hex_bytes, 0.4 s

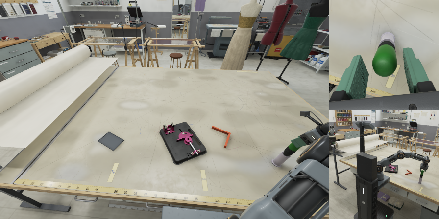R 658 527 389, -12 95 30, 92 0 40, 51. Base. Camera 1502, 0 64 77, 100 0 0

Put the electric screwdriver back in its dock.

7F98007D1800800800747800800800
